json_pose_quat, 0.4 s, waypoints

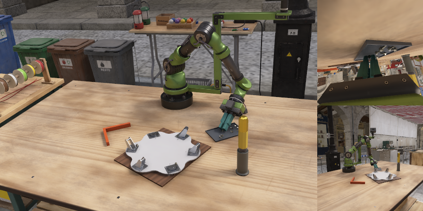R 222 300 22, 76 -25 -60, 31 95 0, 9. Camera 1436 589 783, -80 -39 -45, -39 92 -10
{"arm": {"position": [0.222, 0.300, 0.022], "rotation": [0.443, 0.142, 0.883, -0.071], "gripper": 0.009}}

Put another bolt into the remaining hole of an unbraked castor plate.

{"arm": {"position": [0.222, 0.300, 0.024], "rotation": [0.442, 0.143, 0.883, -0.071], "gripper": 0.006}}
